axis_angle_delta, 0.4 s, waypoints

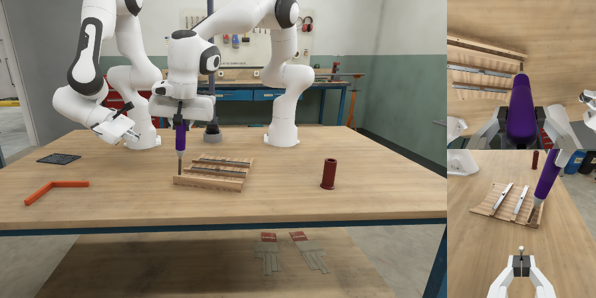R 445 -272 915, 1 86 -51, 100 -1 1, 2. L 511 -100 972, -20 -11 -97, 0 -99 11, 34. Camera 1343 5 1186, -94 4 -33, 4 100 0

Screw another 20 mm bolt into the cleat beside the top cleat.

right position: 0.0 0.0 0.0; rotation: 0.86 0.21 0.47 0.1; gripper: 0.0
left position: 3.7 2.1 -1.5; rotation: -0.51 0.86 0.05 13.4; gripper: 0.0
